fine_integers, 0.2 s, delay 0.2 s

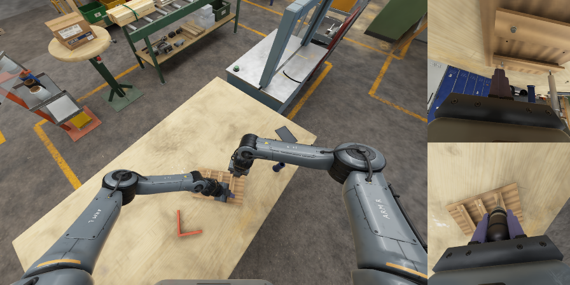R 413 -119 171, 0 1 -100, -30 -95 -1, 35. L 304 -103 64, -12 -63 -76, 98 -19 0, 0. Base. Head 0 64. Camera 222 0 930, 44 0 -90, 0 -100 0
41311,-11901,17138,-30996,4734,46,3539,30427,-10278,6381,20035,16550,-7351,0,0,0,0,19,11183

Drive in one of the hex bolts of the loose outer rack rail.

41163,-11942,16996,-30996,4737,39,1,30445,-10283,6387,20036,16547,-7349,0,-7,-10,0,38,11185
